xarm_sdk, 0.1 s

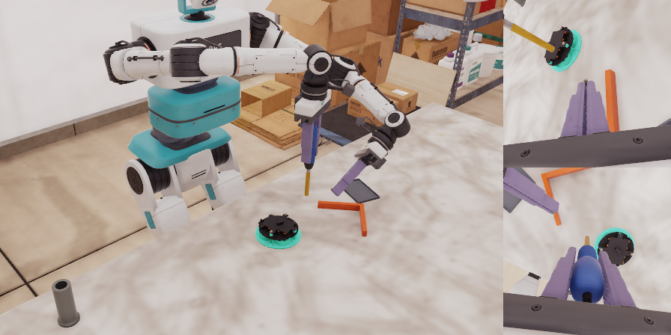R 514 15 217, 0 0 -100, 34 -94 0, 35. L 537 121 68, -14 -77 -62, -64 55 -54, 2. Base. Camera 1320 -933 911, -63 58 -51, 67 74 1
right.set_servo_cartesian([513.9, 15.0, 216.5, 179.9, 0.1, 20.2])
right.set_gripper_position(229)
left.set_servo_cartesian([536.6, 121.1, 68.4, -138.9, -35.3, -157.0])
left.set_gripper_position(11)
base.move(0.0, 0.0, 0.0)

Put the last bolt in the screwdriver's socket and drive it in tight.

right.set_servo_cartesian([513.9, 15.1, 217.2, 180.0, 0.1, 20.2])
right.set_gripper_position(163)
left.set_servo_cartesian([535.9, 97.8, 65.7, -140.7, -51.0, -146.7])
left.set_gripper_position(0)
